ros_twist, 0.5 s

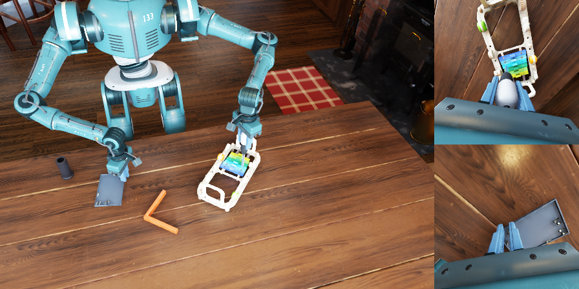R 429 -126 31, 0 0 -100, 86 -51 0, 12. L 498 324 176, 1 1 -100, -95 -31 -1, 34. Base. Camera 1309 -23 1074, -66 20 -72, 26 96 2

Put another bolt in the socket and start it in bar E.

right_twist: {linear: {x: 0.000, y: 0.000, z: 0.000}, angular: {x: 0.00, y: 0.00, z: 0.00}}
right_gripper: {position: 0.012}
left_twist: {linear: {x: 0.002, y: -0.003, z: 0.001}, angular: {x: 0.00, y: 0.00, z: 0.00}}
left_gripper: {position: 0.000}
cmd_vel: {linear: {x: 0.000, y: 0.000}, angular: {z: 0.000}}
